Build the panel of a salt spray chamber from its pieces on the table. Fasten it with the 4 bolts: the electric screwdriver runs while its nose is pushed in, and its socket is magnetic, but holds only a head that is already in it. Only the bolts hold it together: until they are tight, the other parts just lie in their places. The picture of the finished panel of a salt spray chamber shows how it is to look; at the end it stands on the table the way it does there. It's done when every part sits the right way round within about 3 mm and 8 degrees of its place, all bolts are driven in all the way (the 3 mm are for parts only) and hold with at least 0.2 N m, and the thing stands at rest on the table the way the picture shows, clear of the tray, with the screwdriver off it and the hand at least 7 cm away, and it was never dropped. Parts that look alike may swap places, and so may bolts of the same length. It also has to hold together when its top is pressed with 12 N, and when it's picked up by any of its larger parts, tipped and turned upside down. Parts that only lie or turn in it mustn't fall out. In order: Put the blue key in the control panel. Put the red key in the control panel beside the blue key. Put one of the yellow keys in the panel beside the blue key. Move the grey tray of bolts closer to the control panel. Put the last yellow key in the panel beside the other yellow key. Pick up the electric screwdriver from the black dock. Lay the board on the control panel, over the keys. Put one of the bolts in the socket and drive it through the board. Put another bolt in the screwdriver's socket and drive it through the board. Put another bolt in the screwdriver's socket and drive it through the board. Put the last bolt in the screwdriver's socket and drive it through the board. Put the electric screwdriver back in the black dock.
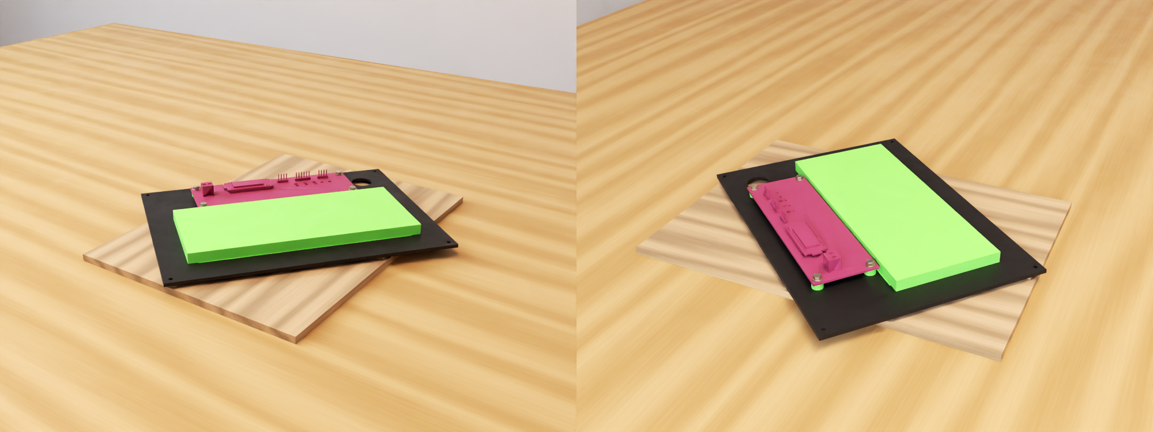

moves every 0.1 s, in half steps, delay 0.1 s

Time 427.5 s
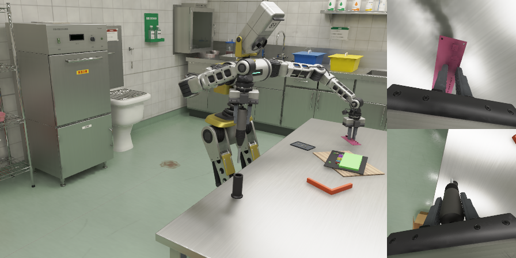C519 R551602573499600499600501492037e499576614 L738673733503600501600497507017e687581771

hold
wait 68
L500496500
L500490500
L498478499
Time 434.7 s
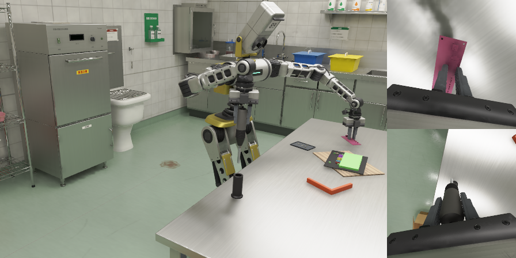C519 R551602573499600499600501492037e499576614 L738672733503600501600497507017e687581772

L495464494500506500500
L490460486500518500500e499476512
L481474475500536500500
L473490465502548501500
